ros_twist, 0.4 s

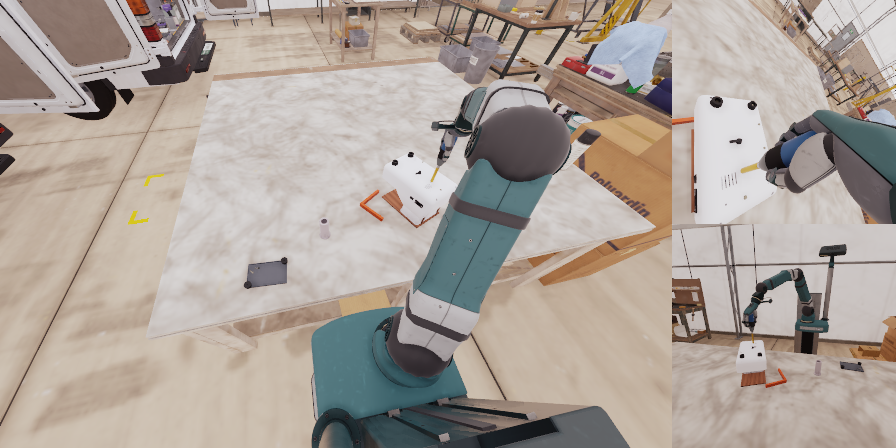R 592 -318 322, -9 -4 -100, 90 -44 -6, 27, tips 15 25 124, 24 69 125, 6 66 125. Base. Camera 13 160 800, 59 -10 -80, -17 -99 0

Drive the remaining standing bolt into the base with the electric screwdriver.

twist: {linear: {x: -0.001, y: 0.003, z: -0.019}, angular: {x: 0.00, y: 0.00, z: 0.00}}
gripper: {position: 0.012}
thumb: {thumb_x: 0.000, thumb_y: 0.000, thumb_z: 0.000}
index: {index_x: 0.000, index_y: 0.000, index_z: 0.000}
middle: {middle_x: 0.000, middle_y: 0.000, middle_z: 0.000}
cmd_vel: {linear: {x: 0.000, y: 0.000}, angular: {z: 0.000}}
